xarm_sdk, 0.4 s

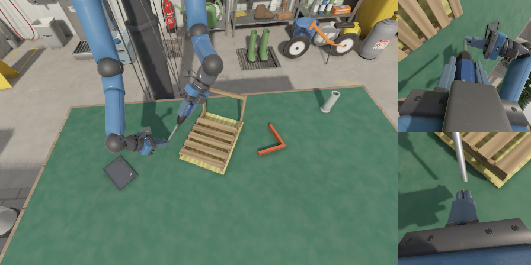R 481 -220 57, 0 73 -69, 100 0 0, 2. L 488 -93 195, -1 -64 -77, -1 -77 64, 34. Base. Camera 994 -290 802, -52 26 -81, 53 85 -6
right.set_servo_cartesian([480.8, -220.1, 57.4, 180.0, -46.5, 90.2])
right.set_gripper_position(19)
left.set_servo_cartesian([488.2, -92.6, 194.9, 140.5, 0.2, -0.8])
left.set_gripper_position(306)
base.move(0.0, 0.0, 0.0)

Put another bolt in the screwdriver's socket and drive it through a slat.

right.set_servo_cartesian([480.1, -220.1, 59.0, 180.0, -46.5, 90.2])
right.set_gripper_position(40)
left.set_servo_cartesian([479.6, -100.1, 188.5, 140.0, 0.3, -0.8])
left.set_gripper_position(210)
base.move(-0.1, 0.0, 0.0)
